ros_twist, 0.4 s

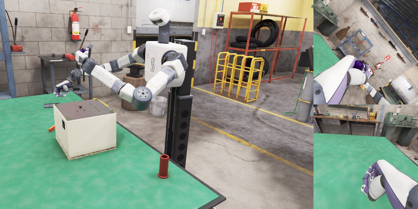R 656 -395 74, 15 51 -85, 98 -20 6, 0, tips 18 40 106, 19 53 107, 6 43 68, -10 42 61, -21 41 55. L 515 -70 442, -60 -80 8, -80 59 -11, 0, tips 35 -64 103, 20 -37 69, 6 -36 68, -9 -32 64, -22 -30 62. Base. Camera 834 1456 655, -44 -84 -32, -89 45 5

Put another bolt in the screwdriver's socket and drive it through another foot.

right_twist: {linear: {x: -0.038, y: 0.156, z: 0.041}, angular: {x: 0.62, y: -0.18, z: 0.29}}
right_gripper: {position: 0.000}
right_thumb: {thumb_x: 0.000, thumb_y: 0.000, thumb_z: 0.000}
right_index: {index_x: 0.000, index_y: 0.000, index_z: 0.000}
right_middle: {middle_x: 0.000, middle_y: 0.000, middle_z: 0.000}
right_ring: {ring_x: 0.000, ring_y: 0.000, ring_z: 0.000}
right_little: {little_x: 0.000, little_y: 0.000, little_z: 0.000}
left_twist: {linear: {x: 0.037, y: -0.127, z: 0.024}, angular: {x: 0.02, y: -0.02, z: -0.13}}
left_gripper: {position: 0.000}
left_thumb: {thumb_x: 0.000, thumb_y: 0.000, thumb_z: 0.000}
left_index: {index_x: 0.000, index_y: 0.000, index_z: 0.000}
left_middle: {middle_x: 0.000, middle_y: 0.000, middle_z: 0.000}
left_ring: {ring_x: 0.000, ring_y: 0.000, ring_z: 0.000}
left_little: {little_x: 0.000, little_y: 0.000, little_z: 0.000}
cmd_vel: {linear: {x: 0.000, y: 0.000}, angular: {z: 0.000}}
